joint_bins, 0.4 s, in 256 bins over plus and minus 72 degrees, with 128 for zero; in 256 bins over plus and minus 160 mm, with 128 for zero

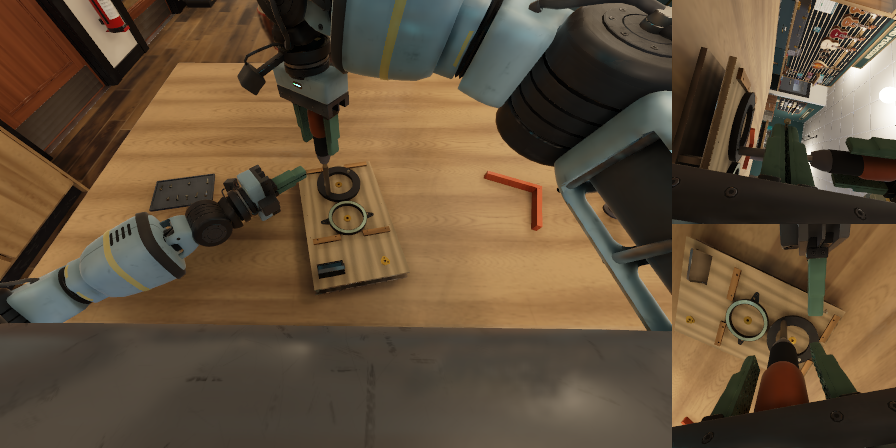R joints 127 -2 -87 61 -84 101 -75, 552 35 191, -6 -8 -99, 66 75 -10, 56. L joints 66 47 -62 107 64 4 -102, 560 85 93, 62 -78 0, 0 0 100, 2. Torso joints 358. Base. Camera 199 1 483, 51 1 -86, 1 -100 0

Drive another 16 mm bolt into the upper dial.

128 128 128 128 128 128 128 129 128 128 128 128 128 128 128 0 128 128 128 128
